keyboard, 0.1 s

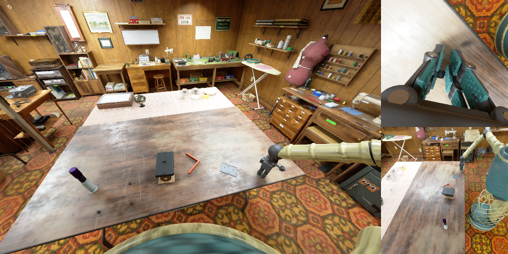R 496 805 474, 0 100 0, -78 0 -62, 15. Camera 1589, 0 63 77, 100 0 0

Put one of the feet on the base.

> f1 x7
